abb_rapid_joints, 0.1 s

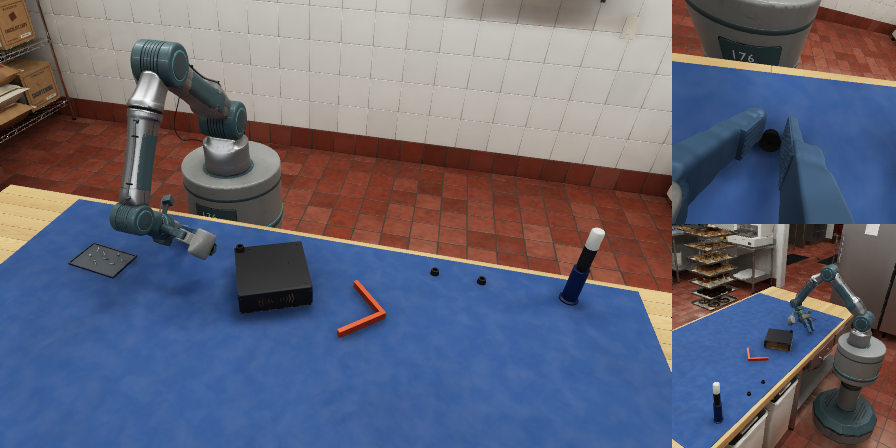R joints -1 42 104 12 80 8, 397 51 31, -71 18 -68, 25 97 0, 21. Torso joints 56. Base. Camera 1375 664 884, -79 -16 -59, -23 97 3
MoveAbsJ [-0.6,42.5,104.3,11.6,79.6,8.1], vmax, fine, tool0;
g_MoveTo 21.0;
Set_torso [56.0];
Set_base [0.0,0.0,0.0];

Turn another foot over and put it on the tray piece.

MoveAbsJ [0.3,50.1,97.0,12.6,91.8,7.5], vmax, fine, tool0;
g_MoveTo 11.3;
Set_base [0.1,-0.3,0.0];
